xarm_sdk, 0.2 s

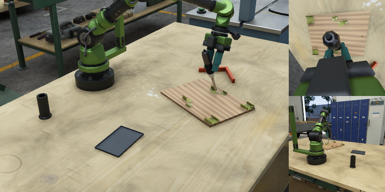R 471 157 894, -2 -33 -94, -97 22 -6, 28. Camera 1064 -1059 1503, -53 70 -48, 80 59 -2
arm.set_servo_cartesian([470.5, 157.5, 893.8, -176.6, -19.0, -104.1])
arm.set_gripper_position(250)

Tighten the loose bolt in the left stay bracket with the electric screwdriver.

arm.set_servo_cartesian([475.1, 161.2, 897.7, -177.0, -21.5, -100.4])
arm.set_gripper_position(1)
